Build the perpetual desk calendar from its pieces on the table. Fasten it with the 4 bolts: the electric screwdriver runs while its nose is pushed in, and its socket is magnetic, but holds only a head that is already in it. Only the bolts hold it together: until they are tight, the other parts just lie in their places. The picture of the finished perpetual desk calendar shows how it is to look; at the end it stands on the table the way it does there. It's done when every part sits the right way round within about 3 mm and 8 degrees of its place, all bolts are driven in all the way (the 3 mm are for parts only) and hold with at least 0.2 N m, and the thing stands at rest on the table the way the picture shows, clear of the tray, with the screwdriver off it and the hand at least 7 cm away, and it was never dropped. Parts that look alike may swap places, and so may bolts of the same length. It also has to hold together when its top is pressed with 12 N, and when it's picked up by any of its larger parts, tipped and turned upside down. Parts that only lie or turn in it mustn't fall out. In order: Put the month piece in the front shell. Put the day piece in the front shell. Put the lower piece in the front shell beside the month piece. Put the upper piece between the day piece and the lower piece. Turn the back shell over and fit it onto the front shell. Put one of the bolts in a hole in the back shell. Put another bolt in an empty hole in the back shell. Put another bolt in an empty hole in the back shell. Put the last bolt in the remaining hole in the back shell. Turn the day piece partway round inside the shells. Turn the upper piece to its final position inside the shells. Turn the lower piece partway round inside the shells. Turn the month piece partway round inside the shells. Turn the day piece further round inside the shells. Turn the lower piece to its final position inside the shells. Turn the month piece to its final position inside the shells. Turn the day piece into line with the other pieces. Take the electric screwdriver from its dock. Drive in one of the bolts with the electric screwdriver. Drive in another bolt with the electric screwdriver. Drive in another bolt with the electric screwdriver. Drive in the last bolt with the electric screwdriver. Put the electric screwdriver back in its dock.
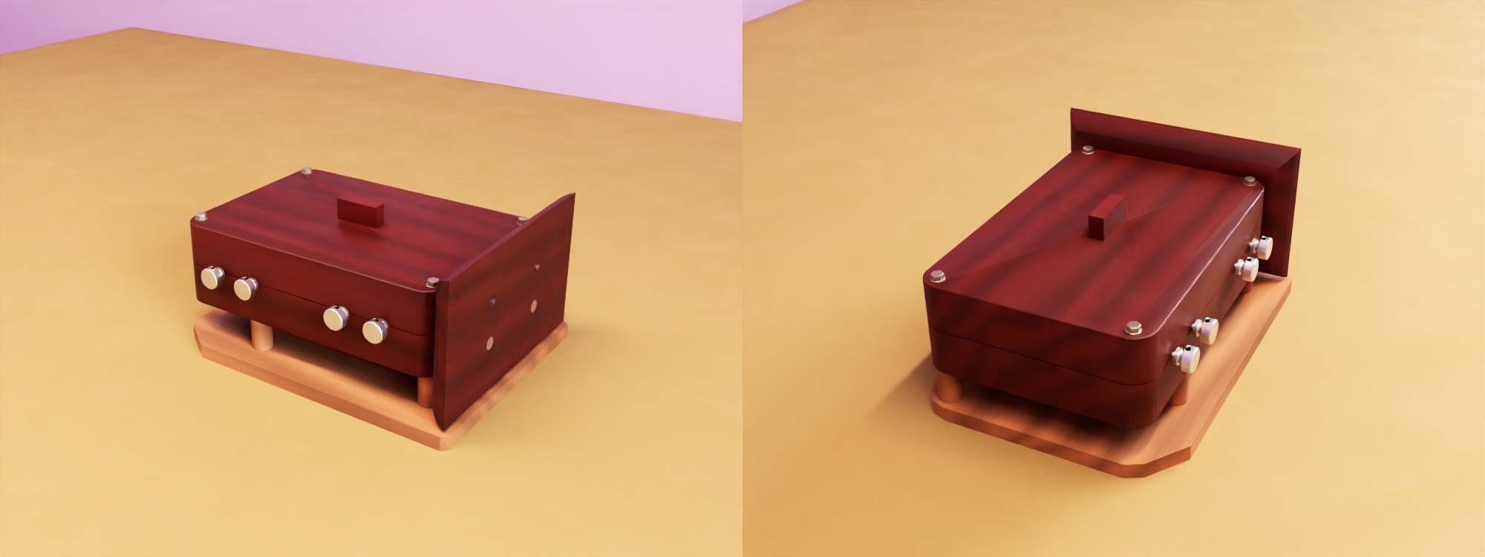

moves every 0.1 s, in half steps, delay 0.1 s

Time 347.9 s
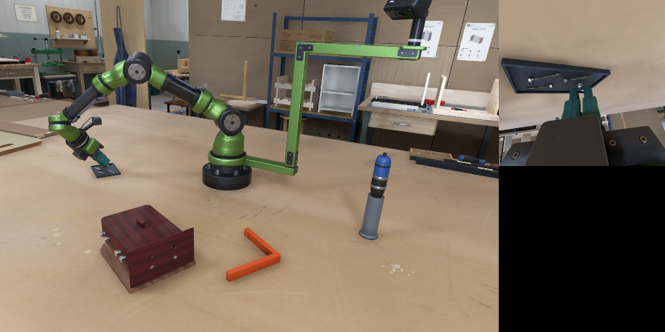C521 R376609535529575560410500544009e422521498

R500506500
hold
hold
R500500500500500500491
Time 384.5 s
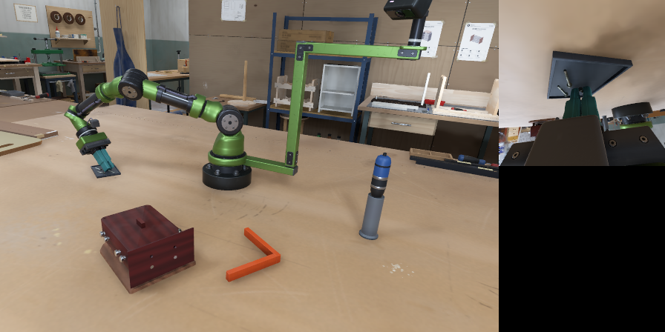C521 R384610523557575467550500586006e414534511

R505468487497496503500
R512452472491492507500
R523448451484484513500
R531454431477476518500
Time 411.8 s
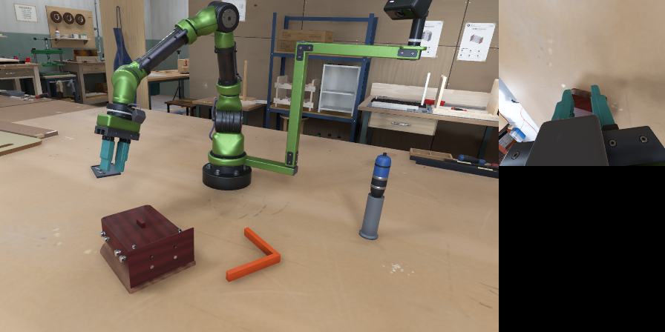C521 R417579445486595471559532575029e481484497

R470510557501568492500
R470516557500568494500
R467518558500566496500
R467520558500566496500e504512460
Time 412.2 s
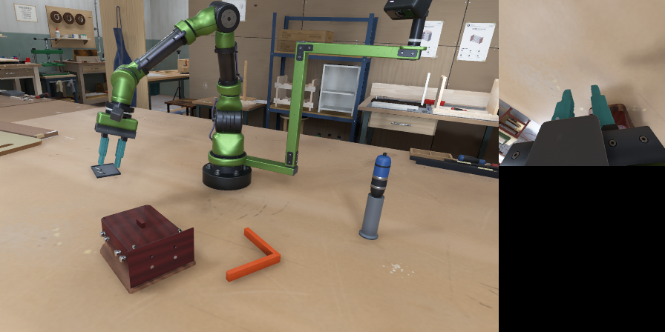C521 R410581458480596479589527536029e482484496

R467522558499568497500
R470522557497566501500
R469520558495566502500
R471520559494566504500
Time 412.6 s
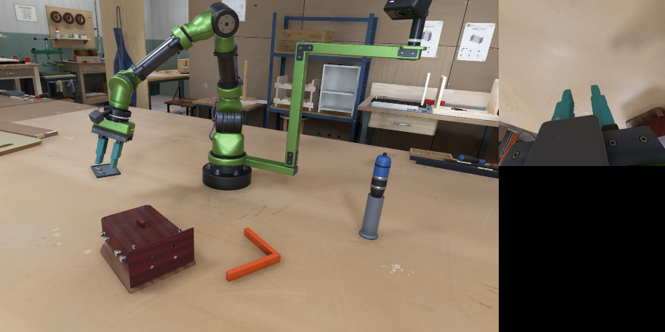C521 R403586470474596490596525488029e482487488

R471520559494566504500
R469520558493566506500
R470520557492566509500
R471520557491564511500
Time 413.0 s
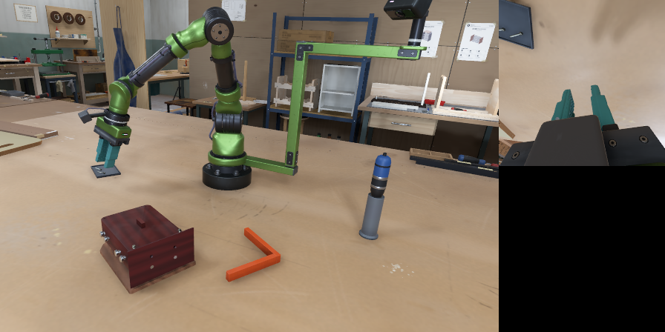C521 R397590483468595499577525442029e479492478

R472520556491564511500
R470520555490564513500
R470520555487564514500
R470520557487562516500
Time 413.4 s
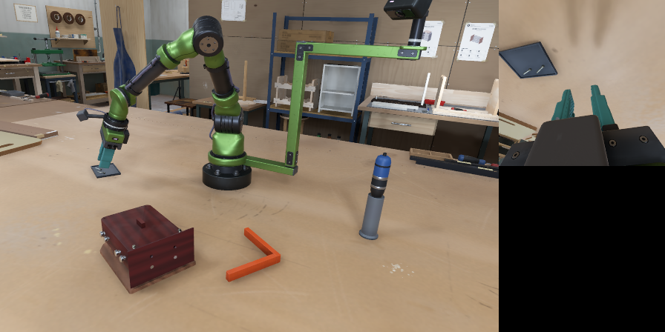C521 R390595496462592509538525411029e473498469

R470518557486562518500
R470518557485562520500
R470518557484560522500
R472518551485554520500
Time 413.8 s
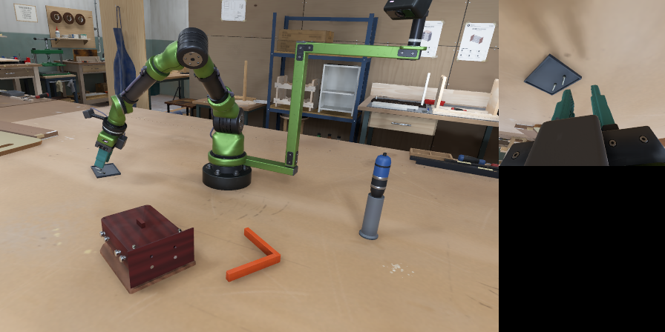C521 R384599508457588519489516402029e465506464

R475514544488546519500
R482510532492534514500
R490506519494520508500
R495502511496508505500
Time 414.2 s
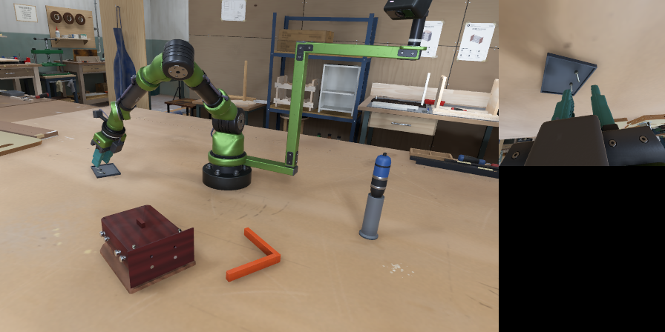C521 R378602518453584526455503411029e457512461

R498500504499502502500
hold
hold
hold
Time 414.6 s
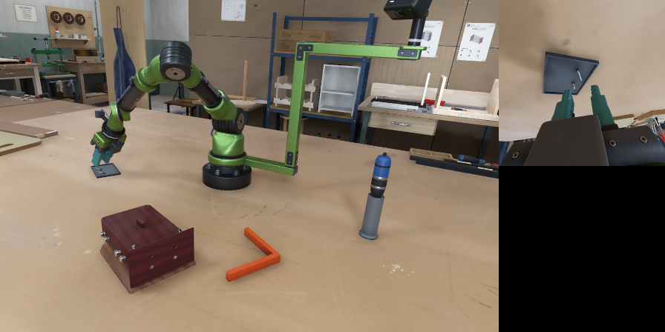C521 R378602519453584527451500413029e456513462

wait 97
R500504500500500500494
R500510500e495496507
R502518501500500500482
R502526501
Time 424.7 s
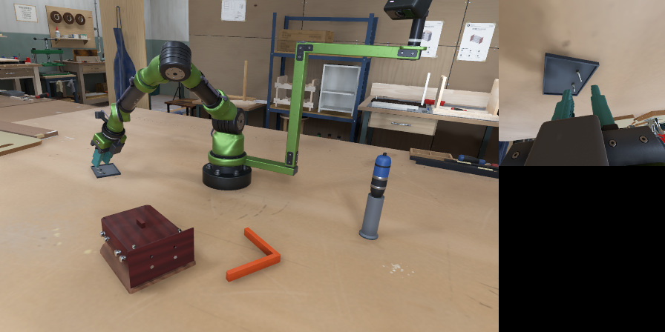C521 R378603519453584527451501413029e456513462

R504528500500500500481
R504520502
R502514501
R500510500
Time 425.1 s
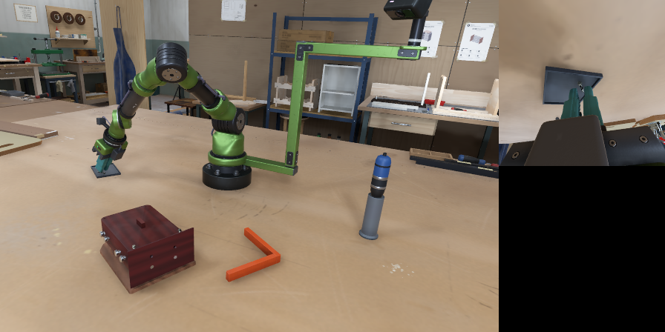C521 R378608519452584527451500413010e453514463

R500508500
R498506499
hold
hold
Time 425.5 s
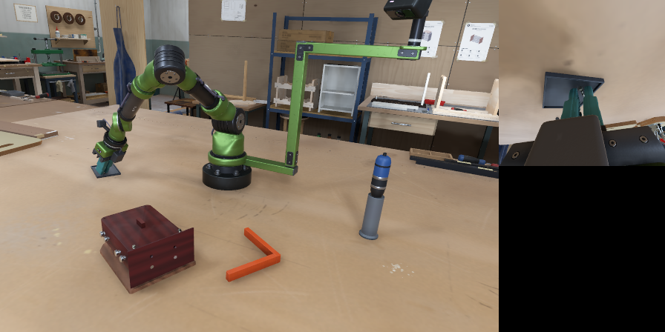C521 R378610519453584527451500413010e452515462

R500500500500500500490
hold
hold
hold
hold
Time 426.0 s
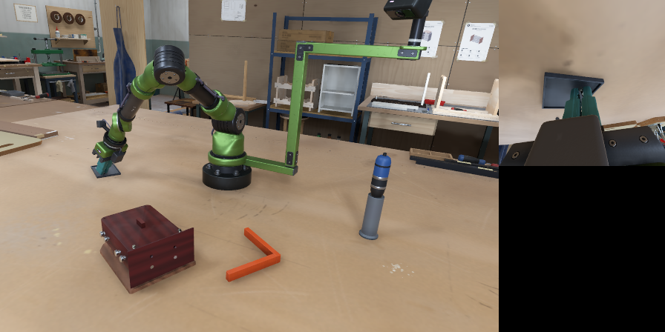C521 R378611519453584527451500413006e452515462

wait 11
R500492500
R501484498500498500500
R505470493502490496500
R508456486506482492500
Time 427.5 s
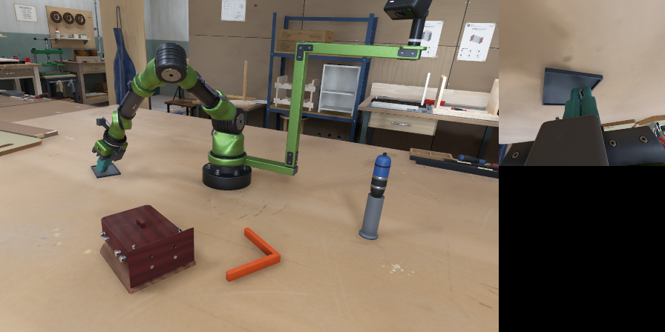C521 R378608519452584526453501412006e453514463

R511456474509468489500
R513466464511454483500
R517476459512446481500
R518480458514442482500
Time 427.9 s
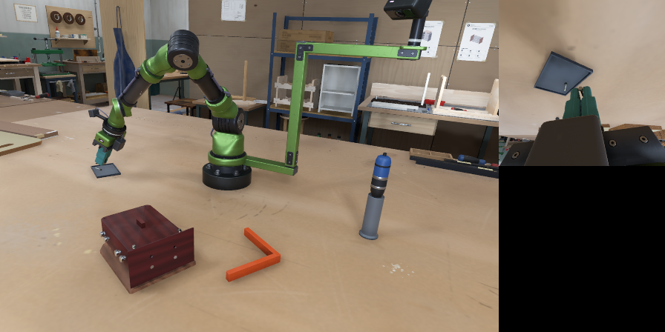C521 R381599513455587520479511403006e460506466

R519484454513438484500
R521484450513436486500
R521482450512436488500
R520480452512436488500
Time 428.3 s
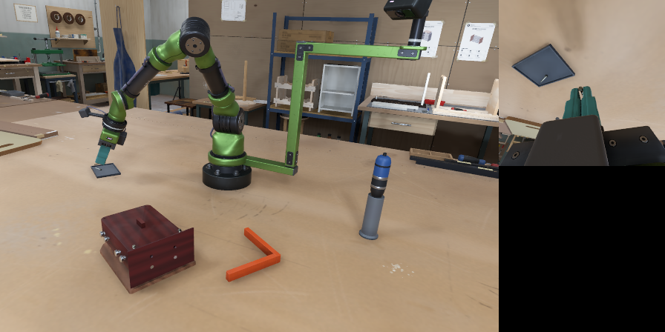C521 R385596502458591508527521406006e466498472

R520482452511436489500
R522482453509436493500
R522482453509436495500
R520482452508436497500
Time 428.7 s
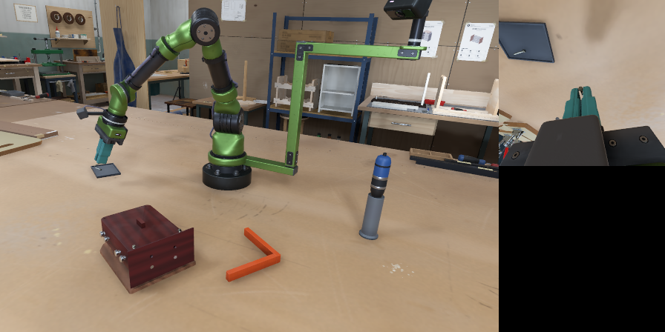C521 R390591492463593497569525432006e472492481

R518480453507436499500
R519480454506436500500
R521482455506434502500
R519482454505434504500
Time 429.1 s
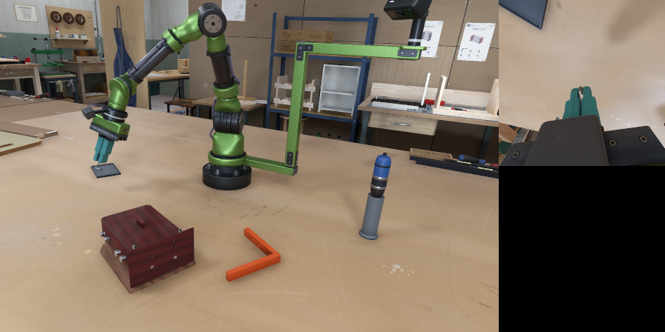C521 R394587482468594486593528474006e475487490

R518480453504436506500
R520480452503436508500
R520480452502436510500
R520482452502436512500
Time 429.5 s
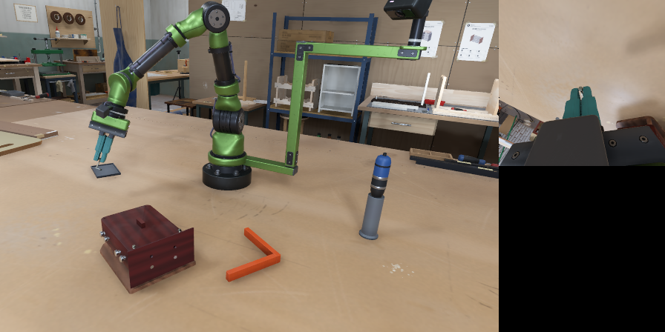C521 R399583471473593474592533522006e476484498

R520488452501434513500
R519494454500436515500
R519498454499436517500
R519500454499436519500
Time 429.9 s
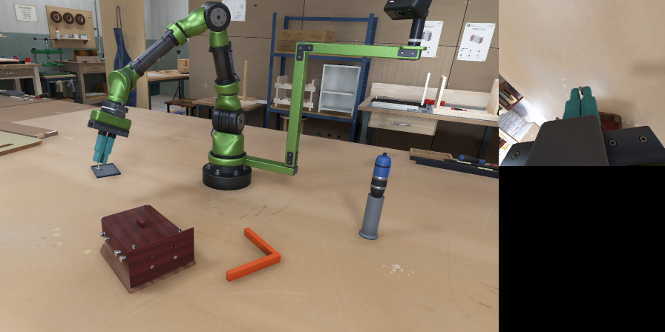C521 R403581461478591463567541562006e476484501

R519502454497438523500
R521504455494438524500
R521504455496438524500
R521502455495440526500
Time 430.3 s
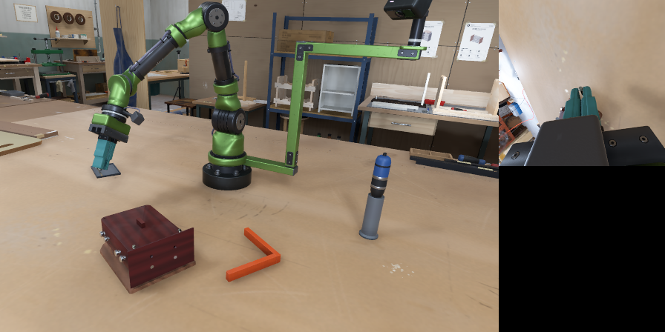C521 R408582451484586452525550583006e474484501

R521500455494440530500
R522500453493442532500
R520500452493442532500
R519500456492442534500
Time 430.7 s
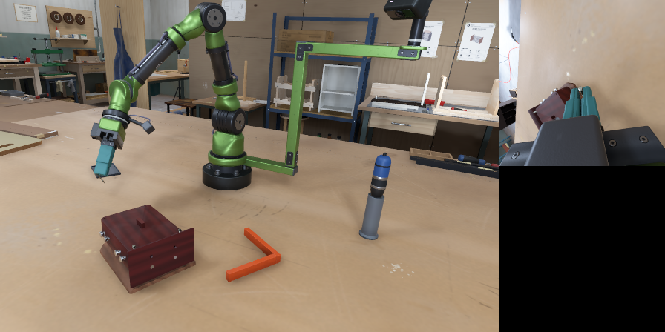C521 R413582441488581443476554581006e473485500

R521498457490444535500
R523498456489446537500
R524498454488448538500
R522500453487448540500
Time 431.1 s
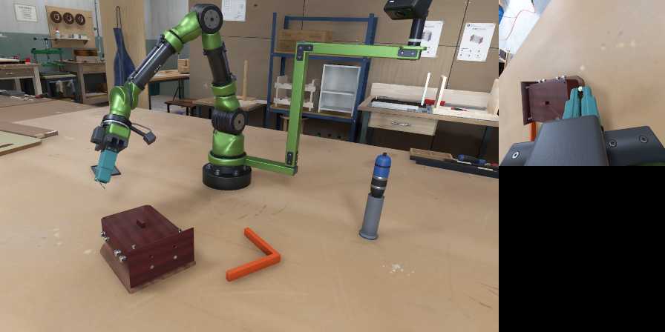C521 R417582431494574434433546558006e470486497

R521500455488448543500
R519500456488450545500
R518500458487454542500
R519506460485458539500
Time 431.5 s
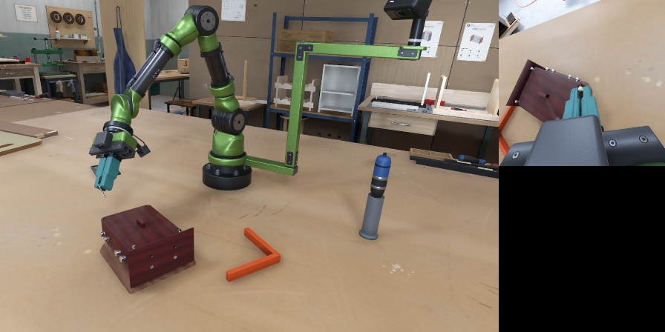C521 R422582421498567426406524523006e467487494

R516516468487466536500
R510528476491476527500
R505530487496486516500
R502522494
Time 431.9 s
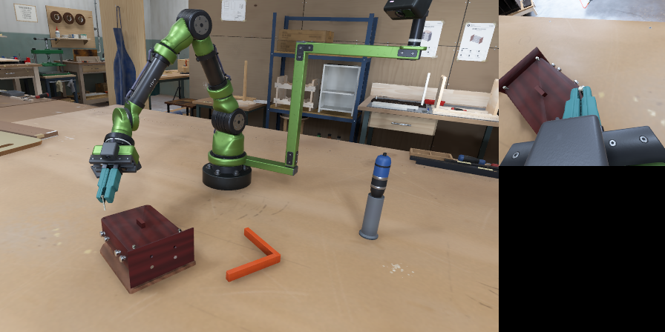C521 R425586415501561420400503500006e463490490

R501512498
R500506500
hold
hold
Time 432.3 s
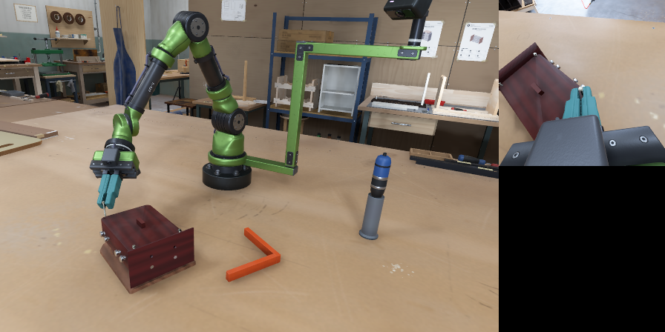C521 R425589414502560420400501499006e461492488

R500500500499500502500
hold
R500500500500500500500
hold
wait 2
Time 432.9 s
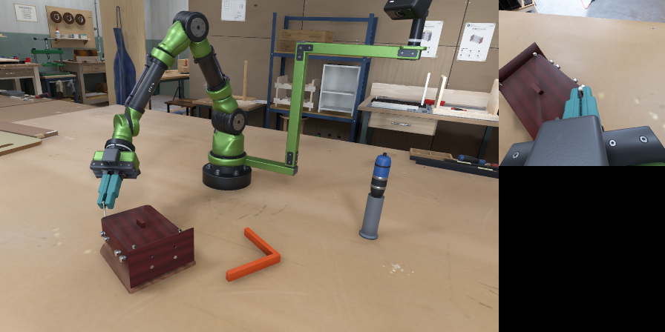C521 R425589414501560420400501499006e461492488

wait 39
R500502500
R498502499
R498504499
R498504499
hold
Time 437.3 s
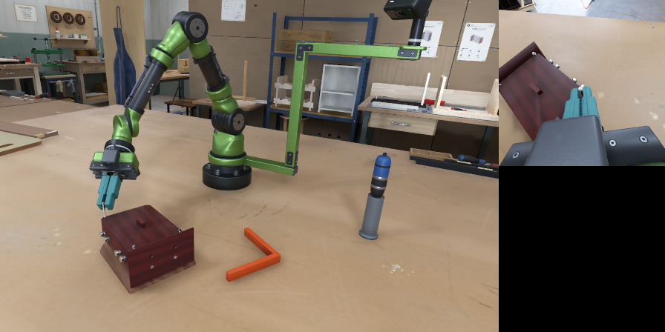C521 R424589414501560420400501499006e461492487

R499502497
hold
R501500498
R503500499
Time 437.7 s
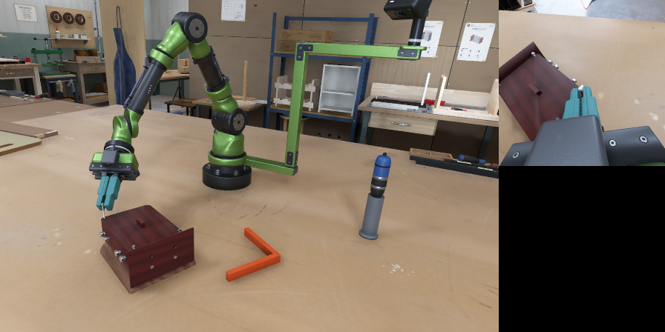C521 R424590414501560420400501499006e461492487

hold
R502500501
R501500503
R500500504
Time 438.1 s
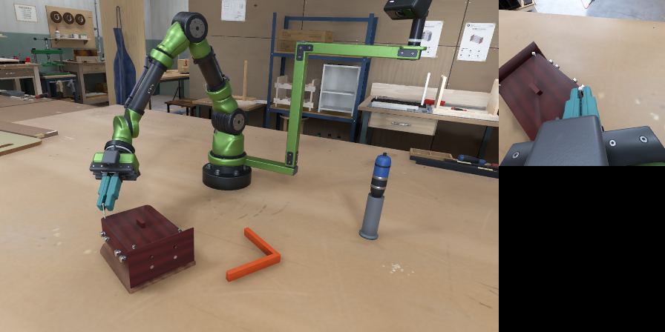C521 R425590414501560420400501499006e461492487

R498500504
R497502501
R496502498
hold
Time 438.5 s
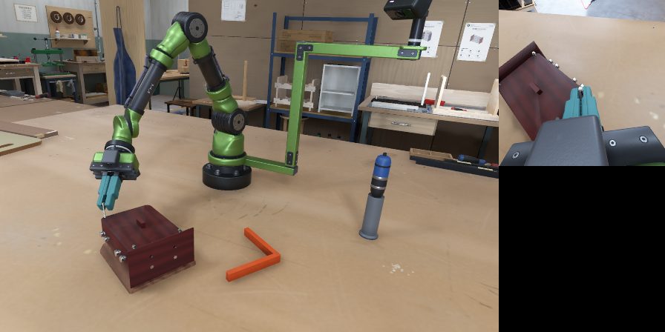C521 R424590414501560420400501499006e461492487

R499502497
hold
R501502498
R501504498
R503504499
R502504501
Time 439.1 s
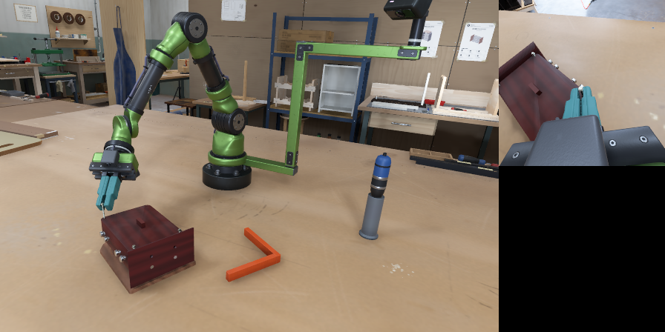C521 R424590414501560420400501499006e461492487

hold
hold
hold
hold
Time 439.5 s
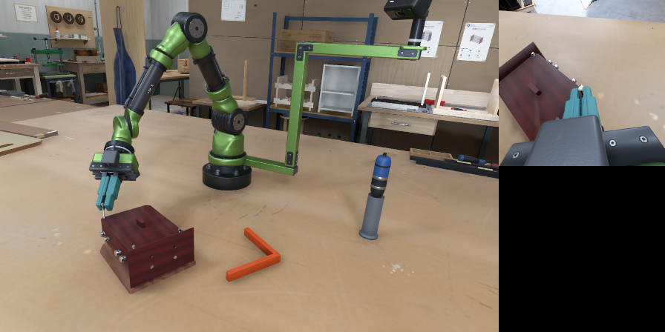C521 R424590414501560420400501499006e461492487

hold
hold
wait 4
R502502501
R503500499
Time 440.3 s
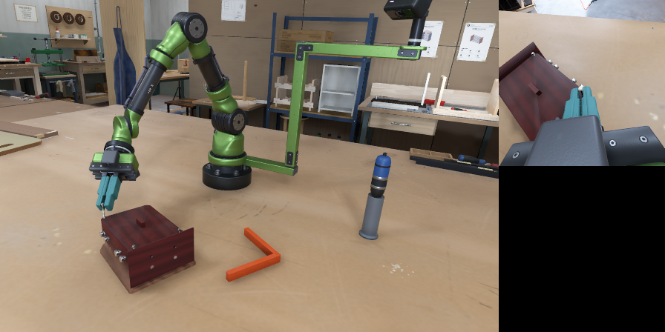C521 R424590414501560420400501499006e461492487

hold
R500498500
R498500499
R500500500
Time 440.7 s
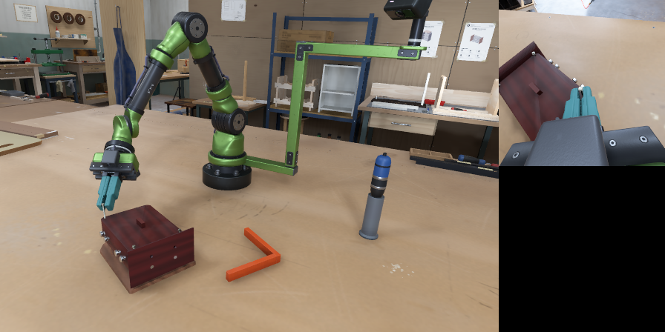C521 R424590414501560420400501499006e461492487

R503500499
R503500499
hold
hold
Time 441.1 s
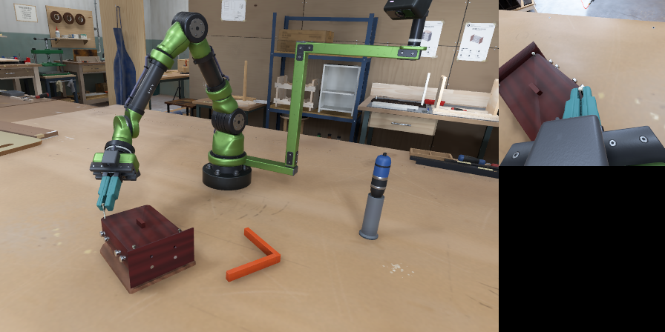C521 R425590414501560420400501499006e461492487

R499502502
R497502501
R496502498
hold
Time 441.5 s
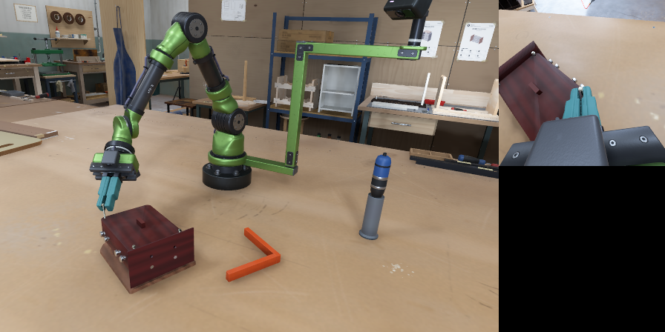C521 R424590414501560420400501499006e461492487

R497500497
hold
R501500498
R503500499
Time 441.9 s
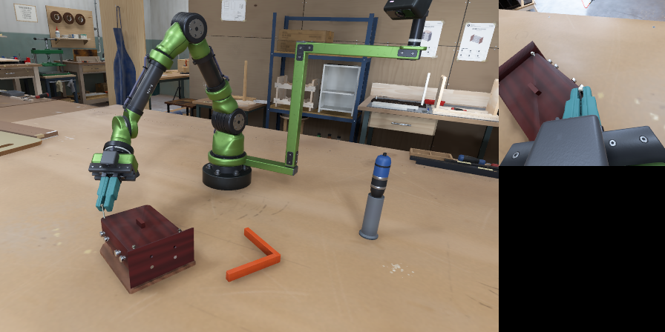C521 R424590414501561420400501499006e460492486

R504500500
hold
hold
R501502498
